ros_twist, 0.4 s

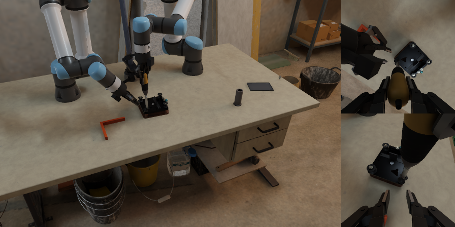R 441 -124 880, -8 60 -79, 96 25 9, 36. L 437 -61 998, 0 1 -100, -64 77 1, 34. Camera 1672 -469 1715, -74 33 -59, 40 91 1

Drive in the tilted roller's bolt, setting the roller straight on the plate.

right_twist: {linear: {x: 0.113, y: 0.053, z: -0.009}, angular: {x: -0.14, y: 0.87, z: 0.73}}
right_gripper: {position: 0.039}
left_twist: {linear: {x: 0.000, y: 0.001, z: 0.000}, angular: {x: 0.00, y: 0.00, z: 0.00}}
left_gripper: {position: 0.024}
